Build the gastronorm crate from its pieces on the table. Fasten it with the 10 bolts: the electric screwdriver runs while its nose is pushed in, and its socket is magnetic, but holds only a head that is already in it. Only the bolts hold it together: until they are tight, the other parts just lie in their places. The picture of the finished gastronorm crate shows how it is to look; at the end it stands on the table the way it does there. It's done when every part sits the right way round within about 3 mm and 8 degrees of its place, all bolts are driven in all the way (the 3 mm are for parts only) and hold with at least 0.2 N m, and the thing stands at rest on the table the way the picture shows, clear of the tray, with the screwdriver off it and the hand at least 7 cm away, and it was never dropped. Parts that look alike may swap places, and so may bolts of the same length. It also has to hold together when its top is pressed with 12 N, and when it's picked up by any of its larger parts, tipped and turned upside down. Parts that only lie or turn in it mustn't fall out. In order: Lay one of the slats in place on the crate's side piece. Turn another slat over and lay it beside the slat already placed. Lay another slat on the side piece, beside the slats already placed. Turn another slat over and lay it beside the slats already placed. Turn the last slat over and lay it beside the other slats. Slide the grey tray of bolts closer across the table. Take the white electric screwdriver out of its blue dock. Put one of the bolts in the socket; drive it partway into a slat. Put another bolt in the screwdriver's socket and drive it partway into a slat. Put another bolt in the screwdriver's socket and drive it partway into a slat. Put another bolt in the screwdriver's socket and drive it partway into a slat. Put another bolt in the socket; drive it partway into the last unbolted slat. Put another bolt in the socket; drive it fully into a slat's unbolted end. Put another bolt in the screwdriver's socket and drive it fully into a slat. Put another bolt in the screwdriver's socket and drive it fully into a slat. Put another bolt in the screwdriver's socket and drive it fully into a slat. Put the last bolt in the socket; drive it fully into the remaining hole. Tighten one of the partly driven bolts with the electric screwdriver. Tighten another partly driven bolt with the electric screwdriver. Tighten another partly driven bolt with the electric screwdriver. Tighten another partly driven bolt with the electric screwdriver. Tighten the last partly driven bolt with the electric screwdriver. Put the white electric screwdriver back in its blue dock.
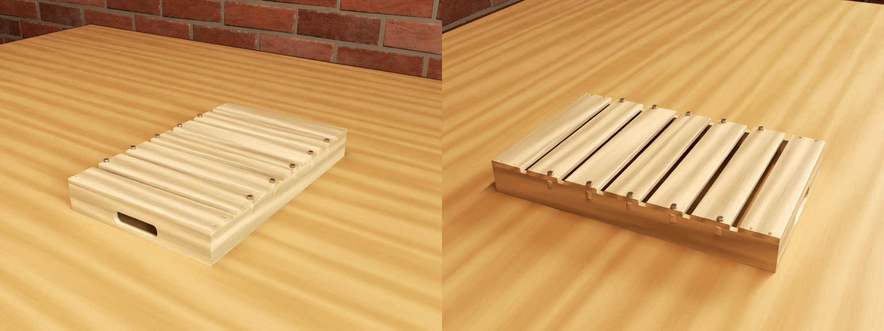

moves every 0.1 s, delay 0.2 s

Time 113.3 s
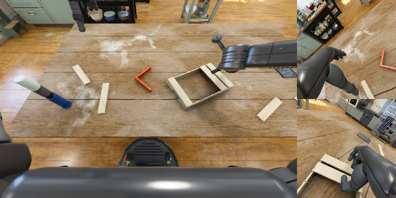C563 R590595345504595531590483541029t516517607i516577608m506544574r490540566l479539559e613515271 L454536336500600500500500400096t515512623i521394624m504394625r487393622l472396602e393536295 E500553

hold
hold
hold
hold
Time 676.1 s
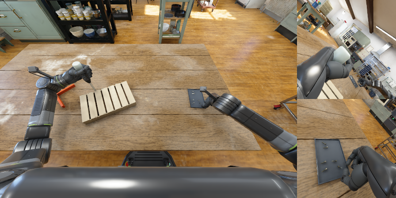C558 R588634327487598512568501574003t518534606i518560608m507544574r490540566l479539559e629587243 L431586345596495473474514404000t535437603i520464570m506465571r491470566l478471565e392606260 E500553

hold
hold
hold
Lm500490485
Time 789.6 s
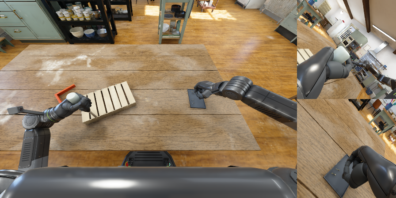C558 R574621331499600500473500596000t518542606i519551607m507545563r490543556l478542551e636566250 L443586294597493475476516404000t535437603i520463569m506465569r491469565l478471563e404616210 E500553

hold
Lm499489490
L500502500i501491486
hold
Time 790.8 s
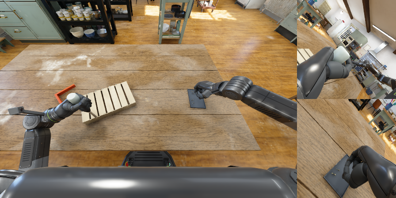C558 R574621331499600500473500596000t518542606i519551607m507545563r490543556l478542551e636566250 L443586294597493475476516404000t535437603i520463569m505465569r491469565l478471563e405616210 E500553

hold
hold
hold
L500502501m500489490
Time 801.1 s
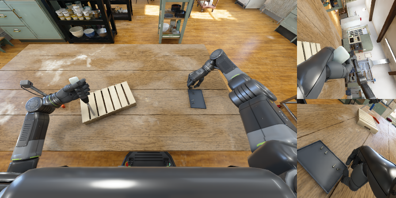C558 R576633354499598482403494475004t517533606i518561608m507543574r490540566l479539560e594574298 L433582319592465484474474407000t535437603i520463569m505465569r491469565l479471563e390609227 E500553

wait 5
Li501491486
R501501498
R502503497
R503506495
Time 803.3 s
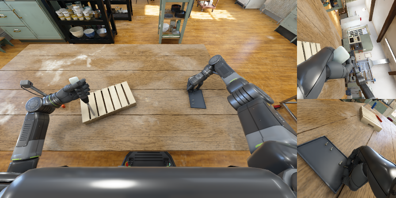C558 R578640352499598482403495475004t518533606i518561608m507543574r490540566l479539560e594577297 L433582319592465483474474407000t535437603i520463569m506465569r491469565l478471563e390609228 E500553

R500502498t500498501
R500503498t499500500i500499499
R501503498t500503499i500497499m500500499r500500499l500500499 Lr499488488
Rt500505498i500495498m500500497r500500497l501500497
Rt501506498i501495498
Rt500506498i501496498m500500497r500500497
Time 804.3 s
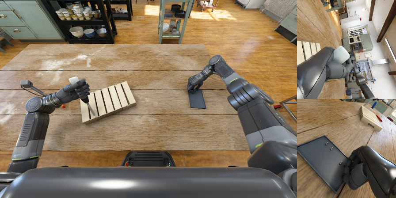C558 R578640352499598482403495475000t519539604i519554606m507543569r490540561l480539555e594577297 L433582319592465483474474407000t535437603i520463569m506465569r491469565l479471563e390609228 E500553

Rt500503500i501497499m500500497l500500498
Rt500502500i500498500m500500497r500501497l500501498 Li501491487
Rt500501500i500499500m500501498r499501499l500501499
R500500499m500501500r499502500
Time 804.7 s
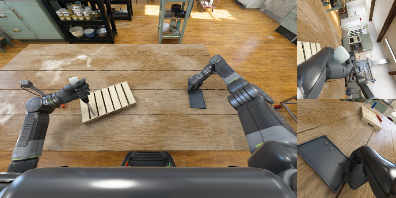C558 R578640352499598482403495475000t518541604i519553606m507543565r491540558l479539553e594577297 L433582319592465483474474407000t535437603i520463569m506465569r491469565l479471563e390609228 E500553

R500502499t500502500i500498500r499502500l500501500 Lr498488489
R500503499t500503499i500497499
R501504499t500502500r500501499
Rt500503500m500500499
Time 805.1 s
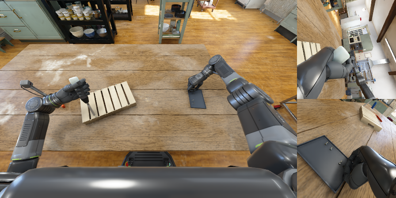C558 R578640352499598482403495475000t518541604i519553606m507544565r490542558l479541552e594577297 L433582319592465483474474407000t535437603i520463569m506465569r491469565l479471563e390609228 E500553

R501503498i501496499r500501499l500501499
Rr500501498
Rt501503499m500501499 Lm499489490
hold
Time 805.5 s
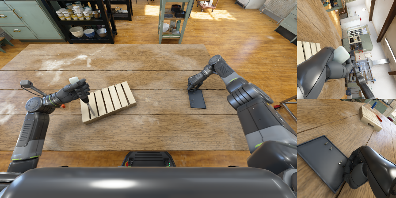C558 R578640352499598483403495475000t518542604i520553606m507544564r490543557l478541552e594577297 L433582319592465483474474407000t535437603i520463569m506465569r491469565l479471563e390609228 E500553

Rt500502500i500497499
Rt500501501i500498500m500499501r500500501l500500501
Rm500499502r500499502l500499502
Rm500499503
Rr500499502l501499502
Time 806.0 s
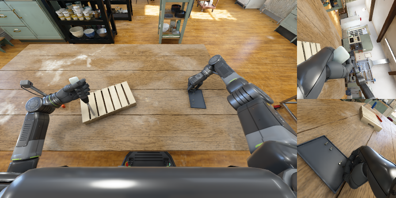C558 R578640352499598483403495475000t518542604i519553607m507544564r490543557l478541552e594577297 L433582319592465483474474407000t535437603i520463569m505465569r491469565l478471563e390609228 E500553

Rt500502500i500497498l501500501
Ri500496498r499500500l501500500
Rt501503500m500500498r500501498l500501499
Rt501503499l500501498 Lm500489489
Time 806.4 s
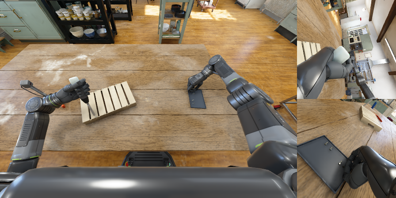C558 R578640352499598483403495475000t518542604i519553607m507544566r490542559l479541554e594577297 L433582319592465483474474407000t535437603i520463569m505465569r491469565l478471563e390609228 E500553

Rm500501498r500501498
Rm500501498 Li501491486
Rl500500499
Rr500500499
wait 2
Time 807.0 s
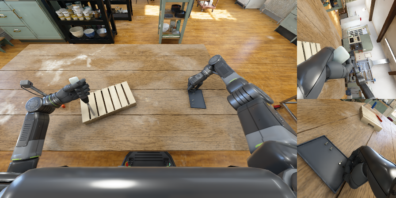C558 R578640352499598483403495475000t518542604i519553607m507545563r490543556l478542551e594577297 L433582319592465483474474407000t535437603i520463569m505465569r491469565l479471563e390609228 E500553

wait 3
Rt501502500m500500501l500500501
Rt500497501i500501499m499501503r500499502l501498502 Lm500488490
Rt500492503i499506501m500497507r500498507l501498505
Rt500491503i499508501m499498510r500498509l501498507
Rt500490503i499506501
Rt499490504i499505501r500500504
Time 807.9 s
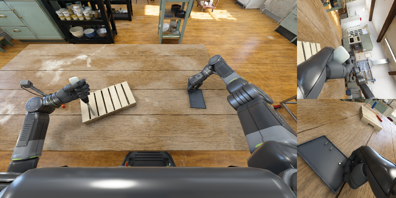C558 R577640352499598483403495475000t518541604i519556607m507544568r490541560l479540554e594577297 L433582319592465483474474407000t535437603i520463569m506465569r491469565l479471563e390609228 E500553

Rt500492502m500501502l500500502
Rt499493502i500501500
R503504499i500499500
Rt499497501
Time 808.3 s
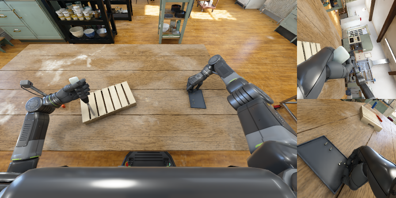C558 R577640352500599483403495475005t518533605i518562608m506544574r490541566l479539559e594577297 L433582319592465483474474407000t535437603i520463569m506465569r491469565l479471563e390609228 E500553

R503502499t499501500i500496498m500500499r500500499l500500499
R503495498t500504499i501494497m500500497r500500497l501500497 Ll500489483
R503491498t500504499
R501484499t500499501i500502501m500500501r500500501l500500501
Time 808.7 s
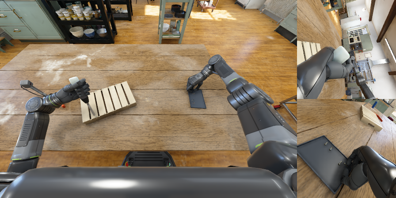C558 R578639352500598483403496475002t518534605i518559607m506544573r490541565l479539559e595577297 L433582320592465483474474407000t535437603i520463569m506465569r491469565l479471563e390609228 E500553

R500482499t499497502i499504502l500500502
R500484499
R500490499m500500501l500500501
hold
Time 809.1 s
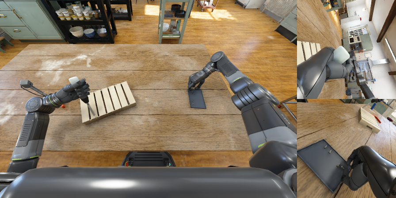C558 R578634355500598482403495475004t518533606i518560607m506544574r490541566l479539559e598577299 L433583322592465484474474407000t535437603i520463569m506465569r491469565l479471563e391610230 E500553

hold
R500498499
R500498499 Ll499489484
hold
Lm499489490
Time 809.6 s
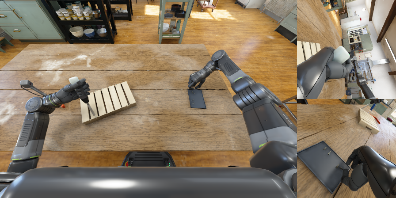C558 R577632352499598482403495475004t517533606i518561608m506544574r490541566l479539560e598575295 L433582319592465483474474407000t535437603i520463569m506465569r491469565l479471563e389609228 E500553

hold
hold
hold
hold
hold
hold
hold
hold
hold
hold
hold
Lm500489490
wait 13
R500498500500502500500
R500497501500505501500
R500497503500509501500t500501500
R500497503500513501500
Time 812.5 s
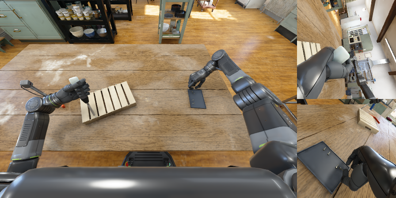C558 R577632352498598482403494478004t517533606i518561608m506544574r490541566l479539560e598576295 L433582319592465483474474407000t535437603i520463569m505465569r491469565l478471563e390609228 E500553

R501500502500512501500
R502505501500510501500
R501508500500506501500
R500508499
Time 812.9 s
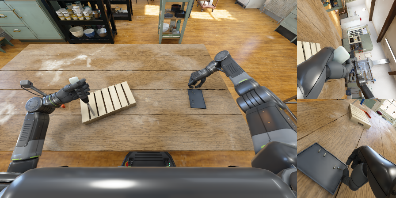C558 R578632353494598482400493494004t517534606i518561608m506544574r490541566l479539560e601577292 L433582319592465483474474407000t535437603i520463569m505465569r491469565l478471563e390609228 E500553

hold
hold
R500499499
hold
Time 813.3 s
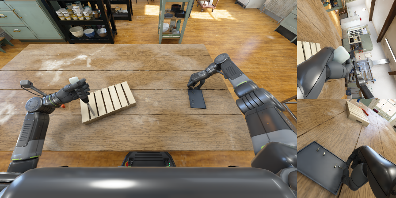C558 R578636357494598482400493496004t517534606i518561608m506544574r490541566l479539560e602580295 L434583322592465484474474407000t535437603i520463569m505465569r491469565l478471563e391610230 E500553

Li500491487
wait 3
R500501497
R500504495
R500508493
R500510493
R500509495
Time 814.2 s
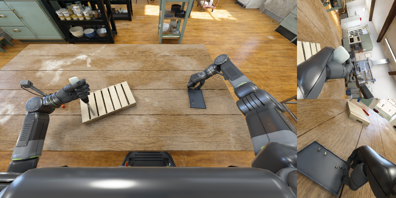C558 R577636352494598482400493496004t517534606i518561608m506544574r490541566l479539560e602580290 L433582319592465483474474407000t535437603i520463569m505465569r491469565l478471563e390609228 E500553

R500507498 Li501491486
R500505499
hold
hold
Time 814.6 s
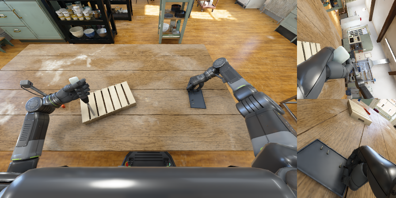C558 R578641354494598482400493496003t518534606i518561608m506544574r490541566l479539560e603582293 L433583322592465484474474407000t535437603i520463569m505465569r491469565l478471563e391610230 E500553

hold
Rt500499501
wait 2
R500502499
Ll500488484
Rt500500501i500499500
R500503499t500502500i500497499m500500499r500500499l500500499 Lm500489489
Rt500505498i501495497m500500497r500500497l501500497
Rt500506498i501495497
Rm500500497r500500497
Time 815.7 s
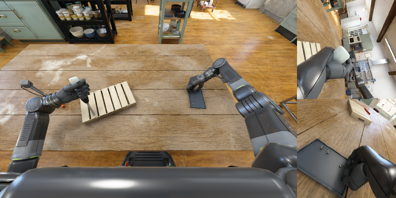C558 R577640351494598483400493496002t518535605i518559607m506544574r490541565l479539559e602581290 L433582319592465483474474407000t535437603i520463569m506465569r491469565l479470563e390609228 E500553

Ri500497500m500500497r500500497l500500497
Rm500500497
R501499499500500500500m500500497r500500497
Rt500501500i500497500m500500497r500500497l500501498
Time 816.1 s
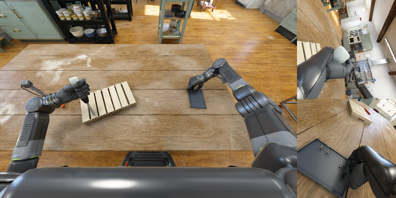C558 R577640351493598483400492496000t518540603i519556605m506544569r490541562l479539556e601581290 L433582319592465483474474407000t535437603i520463569m506465569r491469565l479470563e390609228 E500553

R501500500t500502500m500500497l500501498
Rt500500501i500499501m500500497r500501498 Ll499489484
Rt500500501i500499501m500501499l500501499 Lm500489490
Ri500500501r500502500l500501500
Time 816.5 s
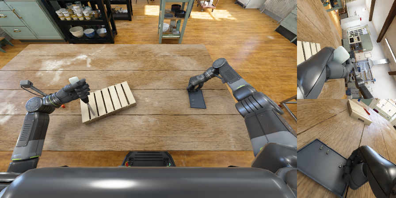C558 R577640351493598483400492496000t518541604i519554605m506544566r490540559l479540553e601581290 L433582319592465483474474407000t535437603i520463569m506465569r491469565l479470563e390609228 E500553

Rt500501500i500499500
R500502499m500500501r500500501l500500501
R500503499 Li501491487
Rm500500501
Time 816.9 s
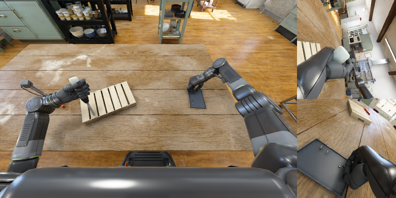C558 R577640351493598483400492496000t518540604i519554606m506544565r490542558l479541553e601581290 L433582319592465483474474407000t535437603i520463569m506465569r491469565l479471563e390609228 E500553

Rm500500501 Lm499489490
hold
Rl500500501
R501503498m500500501
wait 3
Rr500500501
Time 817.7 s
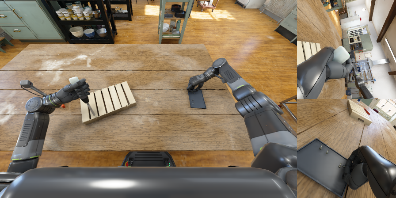C558 R577640352493598483400492496000t518540604i519554605m507544567r490541560l478541554e601581290 L433582319592465483474474407000t535437603i520463569m505465569r491469565l479471563e390609228 E500553

hold
hold
R500504499
hold
Ri500499501
hold
Ll499489484
hold
hold
hold
hold
Lm500488490
hold
hold
hold
hold
hold
Li501491486
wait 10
Lm500489490
hold
hold
R501503498
R501502498 L506496499
R500499498 L512493498
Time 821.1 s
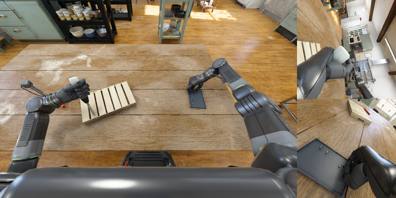C558 R577640352493598483400492496000t518540604i519553605m507544567r490542560l478541554e601581290 L433582319592465483474474407000t535437603i520463569m506465569r491469565l478471563e390609228 E500553

R498494498500501500500 L523488497501500501500
R495487498500502499500 L533484497
R486482500500505498500t500502500i500498499 L541479495502501502500
R476481501501509496500t500503500i500497499m500500499r499500499l501500499 L545477493502501502500
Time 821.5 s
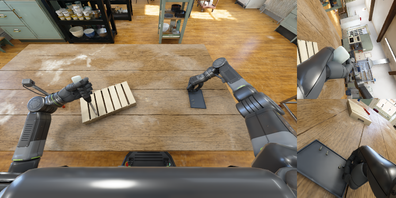C558 R576638351494598483400493498000t518541604i519554607m507544567r490542560l478541554e603581288 L441578319592465483474475407000t535437603i520463569m506465569r491469565l478471563e390610228 E500553

R505503498500498501500t501504499i501497499m500500498r499501498 L491503500499499500500
R517510497t501504498i501496498m500500497l500501498 Ll500488484
Rt501504498r500501498 L479510503499499500500
Ri500496498m500501498r500501498l500501498
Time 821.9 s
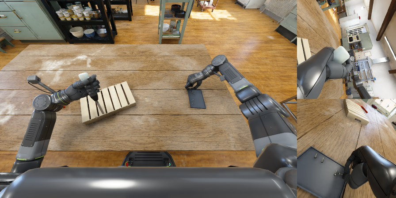C557 R576638354494598482400493498000t518542605i520553607m507544565r490542558l479541553e604583292 L443579321593465484475474407000t535437603i520463569m506465569r491469565l478471563e391611230 E500553

hold
Rl500500499
Rt500501499i500499499m500500502r500499501l501499501 Lm499489490
Rt500496501i499505501m500497505r500498504l501497503
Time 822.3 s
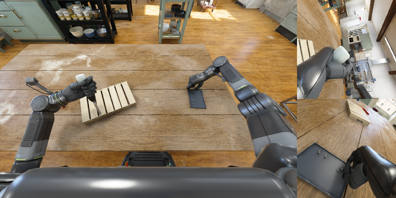C558 R576638354494598482400493497000t518542605i519552606m507545563r490543557l478542551e604582292 L444579321592466484474475407000t535437603i520463569m506465569r491469565l479470563e392611230 E500553

Rt500492501i499508501m500499509r500498508l501498507
Rt500492501i499508501r500499505
Rm500501505
Rr500500502l500500502
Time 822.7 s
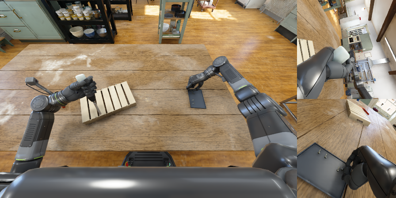C558 R576638354494598482400493497001t518535606i518559607m507543571r490541563l479539557e604582292 L444579321592466484474475407000t535437603i520463569m505465569r491469565l479470563e392611230 E500553

Rm500500502
Rr500500502 L500498499l499489484
Rr500500502l500500501
R500498499
R501495499
R501490500
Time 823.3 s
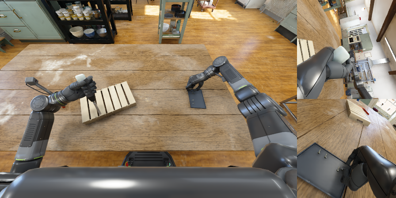C558 R576638354494598482400493497005t518533606i518562608m507544574r490541566l479539560e604582292 L444578321592466484474475407000t535437603i520463569m505465569r491469565l479471563e392611230 E500553

R501484500
R500480500
R500482499
R500487499
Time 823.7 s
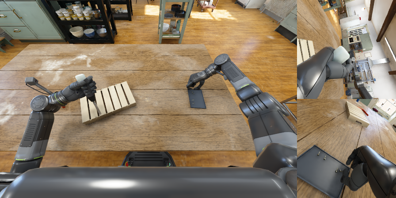C558 R576632355494598483400493497005t518533606i518562608m507544574r490541566l479539560e605581292 L444578321592466484474475407000t535437603i520463569m505465569r491469565l479471563e392611230 E500553

hold
R500497499
Lm500489490
hold
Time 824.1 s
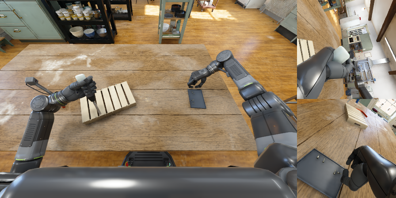C558 R576629354494598482400493497005t518533606i518562608m507544574r490541566l479539560e606580291 L444578321592466484474475407000t535437603i520463569m506465569r491469565l479471563e392611230 E500553

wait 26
Ri500499500
R500500500500497500500 Li500491487
R501501502500493500500t500501500
R501502504500488500500t500504499i500497499m500500498r500500498l500500498
R502504504500486500500t500505498i500496498m500500497r500500497l501500497
R502508504500488500500m500500497
